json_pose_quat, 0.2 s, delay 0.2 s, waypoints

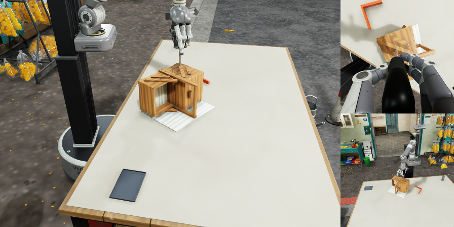R 538 -351 329, -1 -1 -100, 41 -91 0, 18, tips 0 -23 175, 30 16 178, 0 18 177, -30 95 176. Base. Camera 486 -1762 855, 1 84 -55, 100 -1 0
{"arm": {"position": [0.538, -0.351, 0.329], "rotation": [0.002, 0.978, 0.209, -0.006], "gripper": 0.018, "thumb": [0.000, -0.023, 0.175], "index": [0.030, 0.016, 0.178], "middle": [0.000, 0.018, 0.177], "ring": [-0.030, 0.095, 0.176]}, "base": [0.000, 0.000, 0.000]}

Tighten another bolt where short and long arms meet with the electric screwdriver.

{"arm": {"position": [0.542, -0.355, 0.327], "rotation": [0.004, 0.978, 0.209, -0.004], "gripper": 0.003, "thumb": [0.000, -0.001, 0.166], "index": [0.030, -0.002, 0.170], "middle": [0.000, 0.003, 0.171], "ring": [-0.030, 0.094, 0.176]}}
